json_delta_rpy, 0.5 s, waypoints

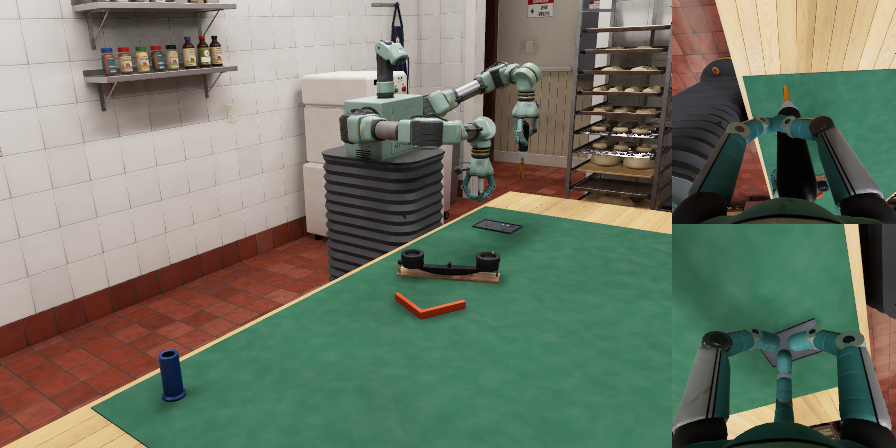R 435 -36 118, -1 -1 -100, -55 83 0, 11, tips 0 -14 133, 12 7 132, -12 7 133. L 441 305 267, 0 -1 -100, 89 46 0, 27, tips 0 -7 138, -4 -16 143, -42 2 143. Base. Camera 1347 -1837 671, -63 72 -30, 76 64 -5

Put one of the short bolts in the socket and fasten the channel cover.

{"right": {"position": {"x": -0.1, "y": -0.3, "z": 0.0}, "rotation": {"roll": 0.0, "pitch": -0.1, "yaw": 0.1}, "thumb": {"thumb_x": 0.0, "thumb_y": 0.1, "thumb_z": -0.1}, "index": {"index_x": 0.1, "index_y": 0.0, "index_z": -0.1}, "middle": {"middle_x": 0.9, "middle_y": -0.9, "middle_z": 0.0}}, "left": {"position": {"x": -0.1, "y": -0.5, "z": 1.2}, "rotation": {"roll": -0.1, "pitch": -0.1, "yaw": 0.0}, "grip": 0.09, "thumb": {"thumb_x": 0.0, "thumb_y": -10.5, "thumb_z": -9.0}, "index": {"index_x": -23.0, "index_y": 31.1, "index_z": -28.5}, "middle": {"middle_x": 44.5, "middle_y": -1.1, "middle_z": -16.0}}, "base": {"forward": 0.2, "left": 66.6, "turn_left": 0.0}}
